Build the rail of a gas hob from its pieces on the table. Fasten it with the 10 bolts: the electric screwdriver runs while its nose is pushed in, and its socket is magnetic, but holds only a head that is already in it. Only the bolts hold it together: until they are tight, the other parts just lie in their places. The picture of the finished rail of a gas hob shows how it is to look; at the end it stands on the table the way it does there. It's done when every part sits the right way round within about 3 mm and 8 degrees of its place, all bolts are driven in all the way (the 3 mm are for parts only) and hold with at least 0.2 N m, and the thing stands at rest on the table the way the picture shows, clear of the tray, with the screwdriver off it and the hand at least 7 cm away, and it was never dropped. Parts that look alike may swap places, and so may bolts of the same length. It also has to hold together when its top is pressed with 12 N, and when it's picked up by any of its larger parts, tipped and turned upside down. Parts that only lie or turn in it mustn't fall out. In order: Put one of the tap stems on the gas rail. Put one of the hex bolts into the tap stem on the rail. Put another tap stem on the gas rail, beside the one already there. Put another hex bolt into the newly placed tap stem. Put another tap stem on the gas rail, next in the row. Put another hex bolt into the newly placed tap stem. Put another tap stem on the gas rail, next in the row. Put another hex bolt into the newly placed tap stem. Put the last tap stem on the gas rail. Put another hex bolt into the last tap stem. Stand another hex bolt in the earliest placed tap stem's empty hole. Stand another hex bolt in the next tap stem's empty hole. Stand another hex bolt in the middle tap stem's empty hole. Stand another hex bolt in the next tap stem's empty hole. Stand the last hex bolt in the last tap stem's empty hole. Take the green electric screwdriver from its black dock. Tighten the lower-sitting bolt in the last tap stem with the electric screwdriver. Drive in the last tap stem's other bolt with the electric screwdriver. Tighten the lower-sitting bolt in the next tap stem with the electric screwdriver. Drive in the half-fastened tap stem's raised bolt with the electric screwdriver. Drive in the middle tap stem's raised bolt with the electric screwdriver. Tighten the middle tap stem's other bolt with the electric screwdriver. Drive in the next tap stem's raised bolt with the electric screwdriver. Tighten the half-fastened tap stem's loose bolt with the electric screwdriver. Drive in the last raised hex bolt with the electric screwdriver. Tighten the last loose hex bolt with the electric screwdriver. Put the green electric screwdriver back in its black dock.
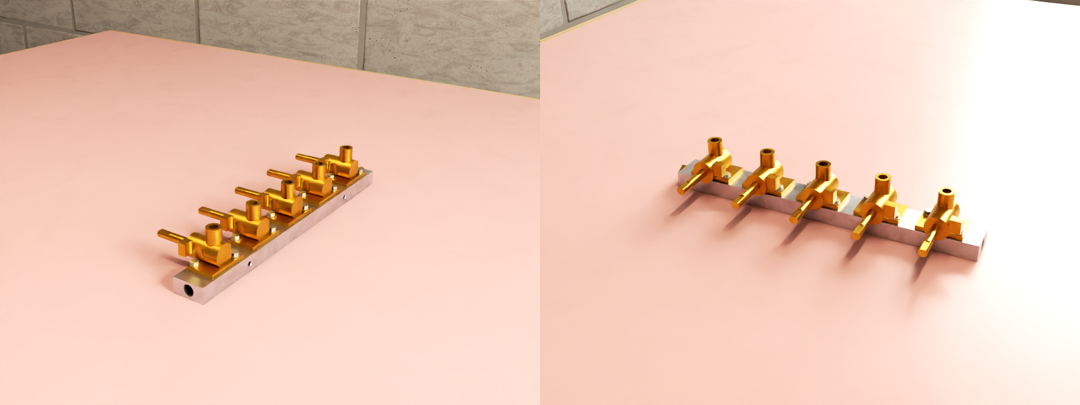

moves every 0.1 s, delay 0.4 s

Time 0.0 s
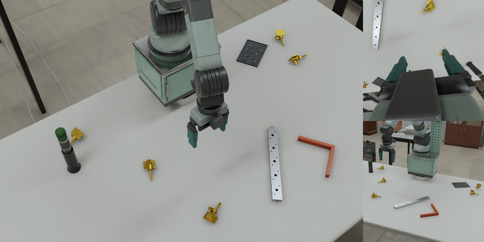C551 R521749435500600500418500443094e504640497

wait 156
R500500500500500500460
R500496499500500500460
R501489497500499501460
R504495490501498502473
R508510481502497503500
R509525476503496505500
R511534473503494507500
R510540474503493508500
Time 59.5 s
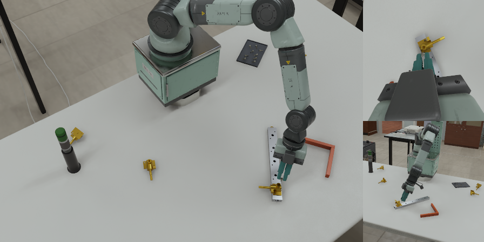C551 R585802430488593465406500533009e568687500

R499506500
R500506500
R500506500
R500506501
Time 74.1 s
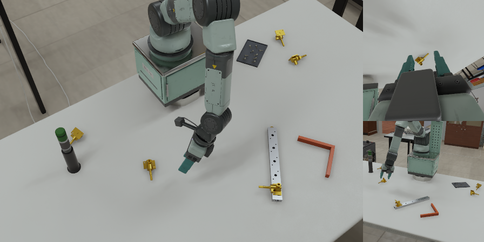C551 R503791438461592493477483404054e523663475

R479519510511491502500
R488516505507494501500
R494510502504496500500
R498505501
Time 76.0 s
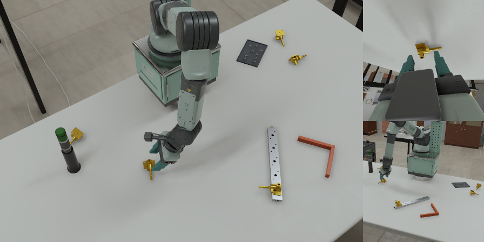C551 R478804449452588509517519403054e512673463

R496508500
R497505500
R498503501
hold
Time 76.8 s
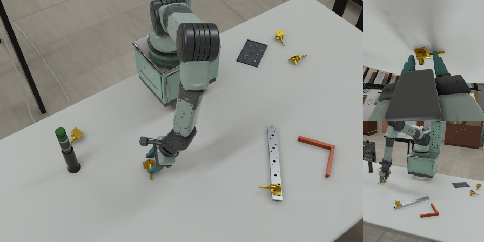C551 R474811449453588509515519403048e513680460

R500500500500500500463
hold
hold
hold
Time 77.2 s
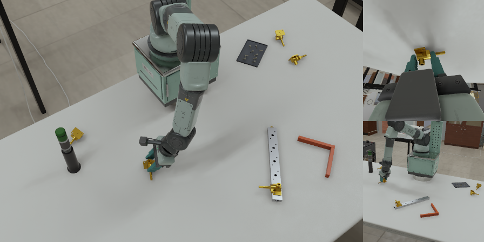C551 R474811450453588509516519403035e513680460

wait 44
R500498500
R500491500
R503483499498501500500
R512475497495505501500
R524470496493509502500
R537473494491513501500
R546480494490516500500
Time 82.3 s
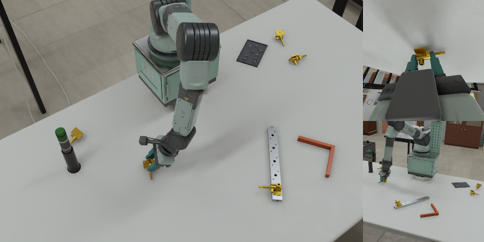C551 R474810450453588509516519403035e512679460

R550485494489518500500
R551488493490521500500
R551491493491523499500
R551493494491525498500
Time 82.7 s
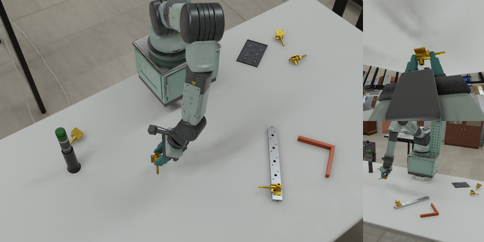C551 R484798448453588506503509400035e516669468

R548495494492525498500
R549496494493527498500
R548498495494528498500
R548499496495528497500
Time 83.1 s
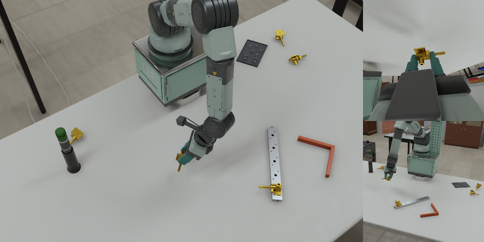C551 R506793445455589507472494404035e524666473

R547500496497526496500
R548501495498527496500
R549502495500527496500e506517492
R551503496501527496500
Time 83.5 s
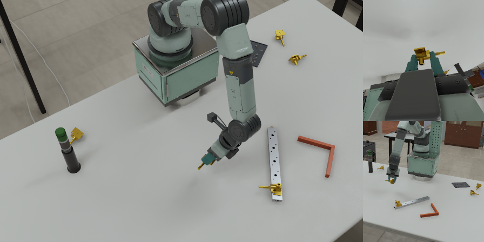C551 R527791443462591514437485424035e531669474

R551504495502526495500
R554507494503525494500
R554512494504523494500
R550517495504520494500
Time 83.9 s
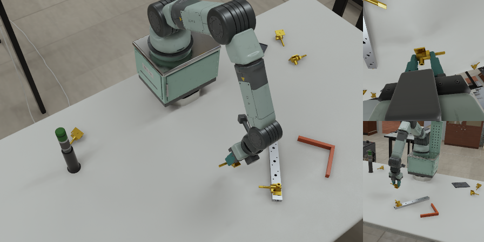C551 R548792442474594524412488455035e535675472

R536521496504516495500
R521522497503511497500
R509519498501506499500
R503514500
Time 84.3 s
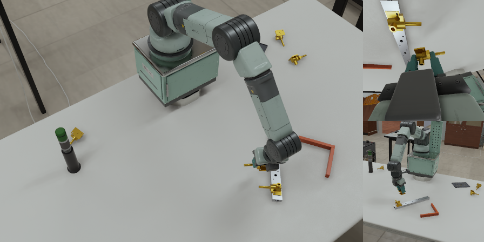C551 R571795440492593535401496490035e539686468

R500507500
hold
hold
hold
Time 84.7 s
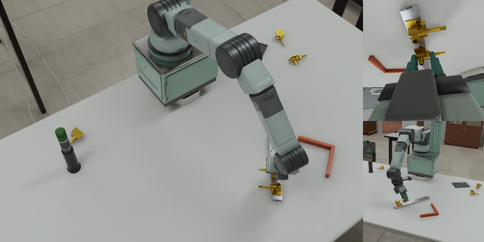C551 R582803439503592540400500508035e542698465

hold
hold
hold
hold
hold
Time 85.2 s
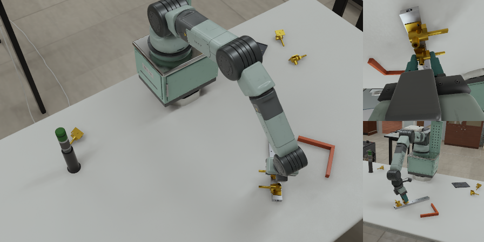C551 R582805439503592539400500508035e542699465

R500501500
R499503500501500500500
R499503500
R500503500
R500503500
R500503500
R500502500
R500502500
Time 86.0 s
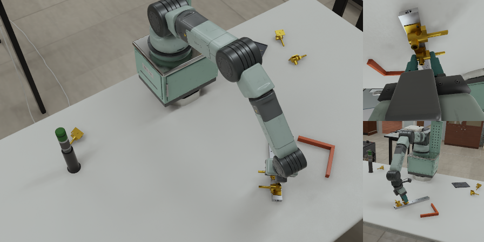C551 R582806439503592540400500508035e542700465

R500502500
hold
hold
hold
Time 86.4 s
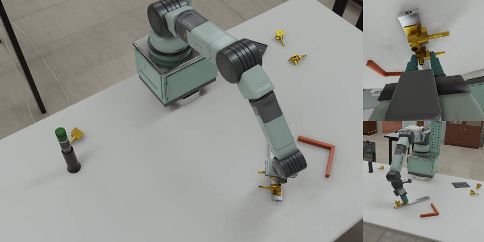C551 R582808439503591540400500508035e542701465

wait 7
R500500500
R500500500499500500514
R500500500499500500512
hold
hold
hold
R500497498
R499493497
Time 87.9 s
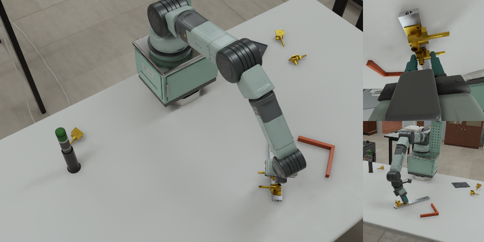C551 R582808439503592540400500508044e542701465

R499489495
R499487495
R499487495
R499490496
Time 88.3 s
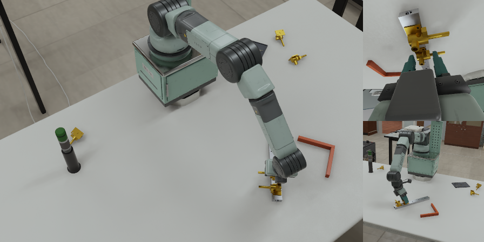C551 R582807439503592540400500508047e542701465

R500495497
R500498499
R500500500
hold
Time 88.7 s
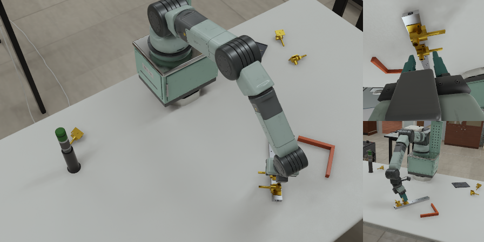C551 R581802436503592540400500508047e541698465

hold
hold
hold
hold
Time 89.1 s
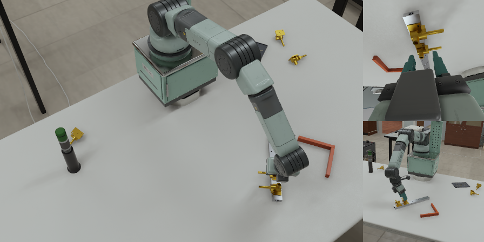C551 R581801436503592540400500508047e541697465

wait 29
R500498502500500500491
R500492505500499499500
R501487512498496498500
R502485524496493496500
R502487537494489494500
R501490545492486493500
R501492549490484493500
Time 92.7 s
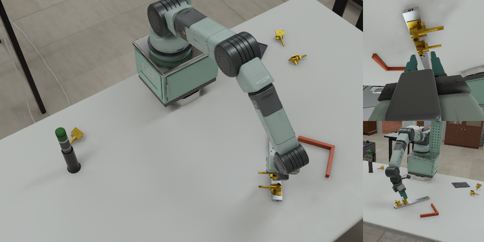C551 R581799437504592539400501507038e541696465

R502494549489483493500
R502495549489482493500
R501497547489482494500
R502498548488481495500
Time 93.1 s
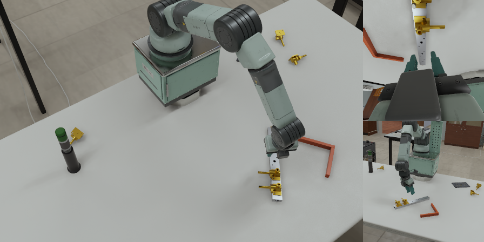C551 R582794454506595530401510489038e540679472

R502500548487480497500
R501500548487480498500
R500500548488480500500
R500500548488480503500
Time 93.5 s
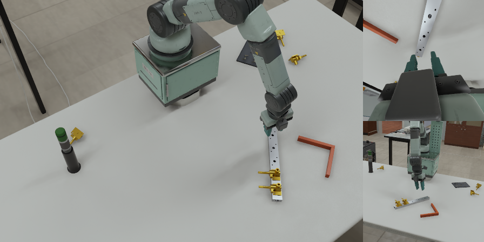C551 R582792475510598516410515460038e540665484

R501501548488480505500
R500502547488480507500
R500502548489480509500
R500503548490480511500
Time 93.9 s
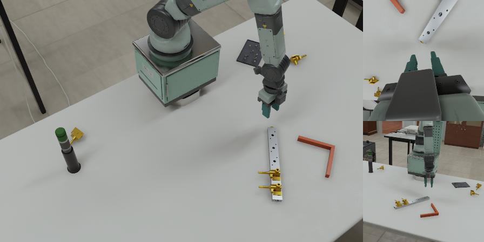C551 R583792495509600500426507433038e548658503

R499504547491480513500
R499504548492480515500
R498504547493481517500
R498504546495482518500
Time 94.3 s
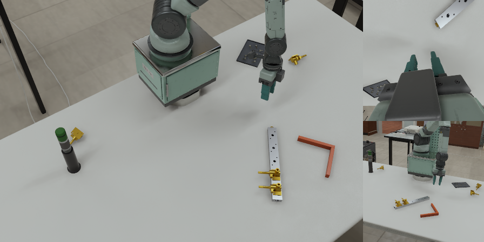C551 R582793516501599485450487415038e558657535

R498504547497482520500
R498504545498483521500
R498505546499484522500
R498505545500485522500
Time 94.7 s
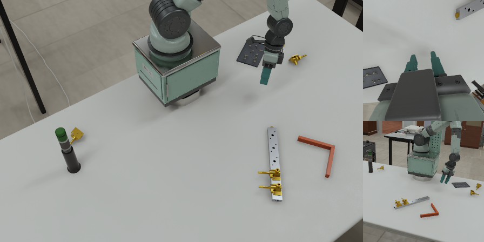C551 R581794536485595471481469407038e560663561

R497505545501485522500
R497505545502486522500
R498506547502487523500
R498508547503488522500
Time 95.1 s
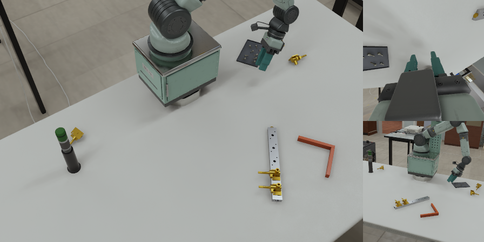C551 R580796556465586462515466407038e563672572

R498511546504489521500
R498512542504491519500
R498514536503493516500
R499513526503495512500
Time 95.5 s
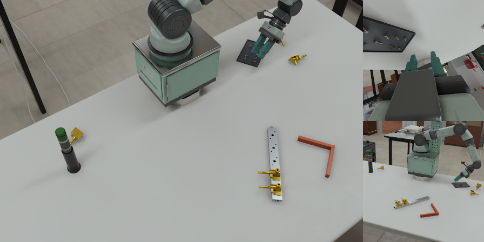C551 R579798576447572455544478413038e568687579

R500512514502497508500
R500509507501498504500
hold
hold
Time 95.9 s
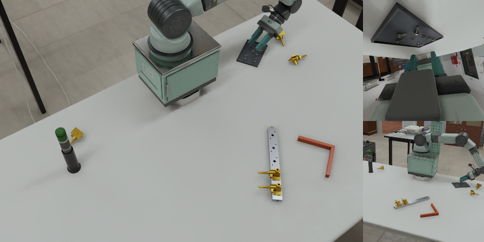C551 R579803592436559450558495419038e571709586

R500500499500500500500
hold
hold
hold
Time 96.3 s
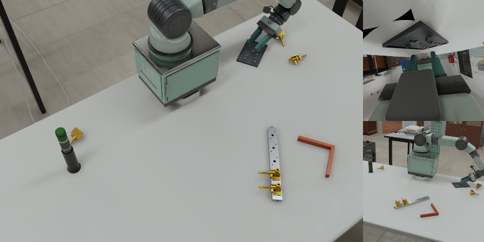C551 R578806595434556450561500420038e570718588

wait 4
R500501500500500500476
R500503500
R500505501
R500505501
R500505500500499500500
R500506500
R500506500
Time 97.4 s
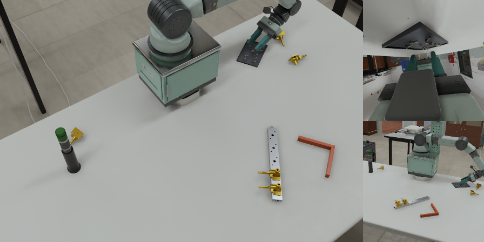C551 R578807595434556450561500420037e570718588

R500505500
R500504500
R500504500
R500504500
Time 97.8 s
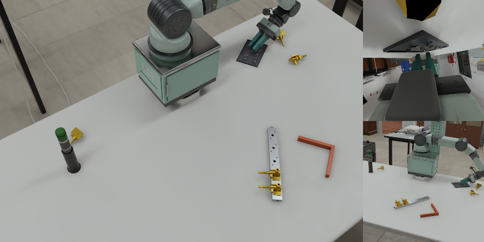C551 R578809595435556449561500421014e570721588

R500504500
R500503500
R500502500
R500502500
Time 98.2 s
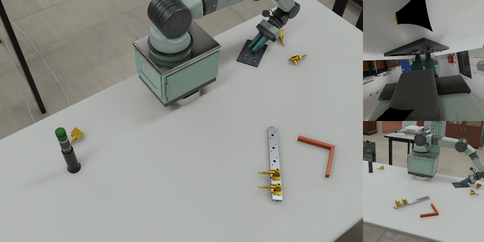C551 R578811595435556449561500421014e570723588

R500500500
hold
hold
hold
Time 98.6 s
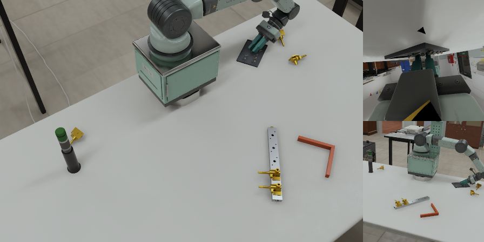C551 R578812595434556449561500421014e570724588

hold
hold
hold
hold
R500500500500500500486
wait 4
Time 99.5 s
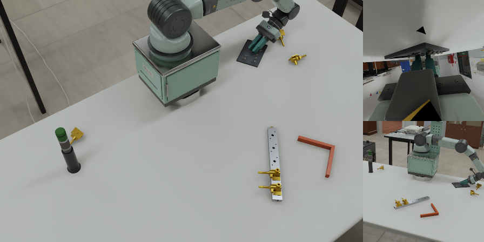C551 R578812595435556449561500421014e570724588

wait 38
R500497500
R500490499
R500482494499501498500
R501476483495504494500
R502475470492507490500
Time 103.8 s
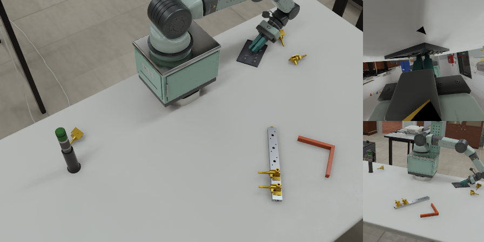C551 R578812595435556449561500421009e570724588

R502480459489509486500
R502484452487511484500
R503488451486512482500
R503491451486512481500
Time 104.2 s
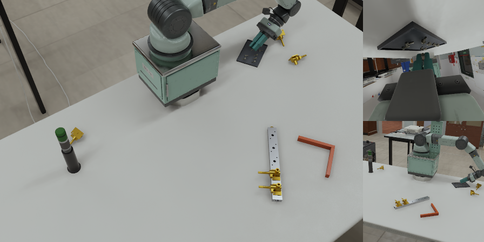C551 R579805592436557449559495420009e571714587

R503492452486513481500
R503493451486514480500
R503494453487514480500
R502494452488515479500
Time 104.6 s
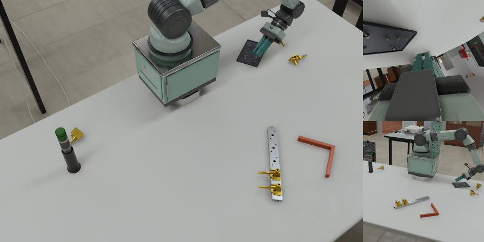C551 R580798572441562448541468415009e570696582

R502495454489515479500
R502496455489516479500
R502497456490516480500
R503497455491517479500e498493497
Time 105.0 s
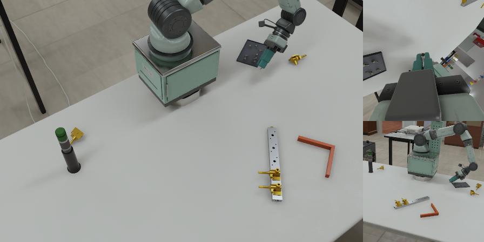C551 R581795552450568446511443418009e568686578

R503498453491518479500
R503498453492518480500
R502499453494518480500
R502499453494519480500
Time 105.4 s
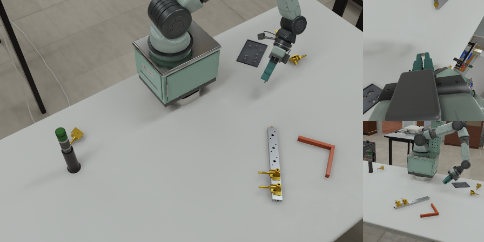C551 R582794532459574446473434430009e566680575

R502500453495519481500
R501501453497519482500
R502501451498520482500
R503502451498520482500
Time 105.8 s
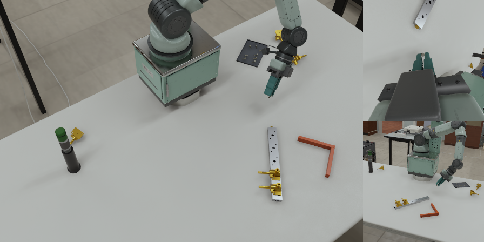C551 R583793511468579448436441450009e568679571

R503502449498521483500
R502503450500520485500
R501504449501519486500
R501505448501519486500
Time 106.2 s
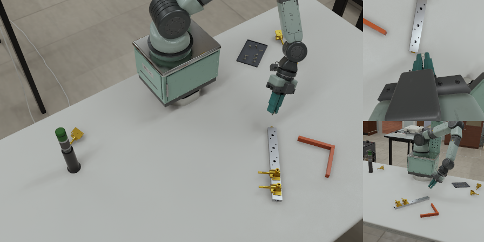C551 R584793491475584452412460476009e571678559

R502506449501518487500
R501508450501516489500
R501510459501512492500
R500511472501509495500
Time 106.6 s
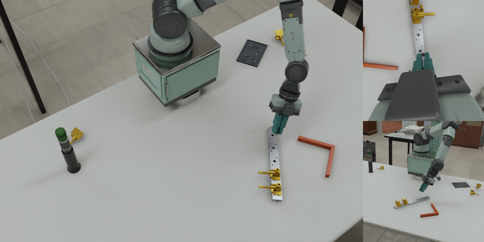C551 R585795469482589458402482505009e574678538

R501511486500505497500
R501509495500502499500
R500505499
hold
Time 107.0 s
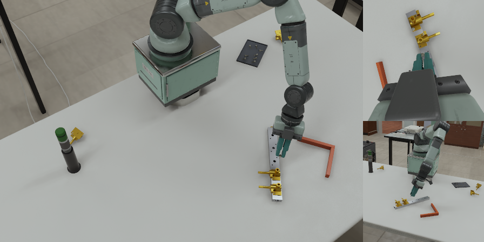C551 R586798448487592464404497528009e573681518

hold
hold
hold
hold
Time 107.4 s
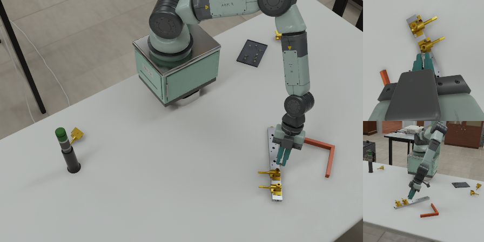C551 R586802444487593465406500533009e573685514

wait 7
R500501500
R500502500
R500504500
R500505500
R500506500
R501506500
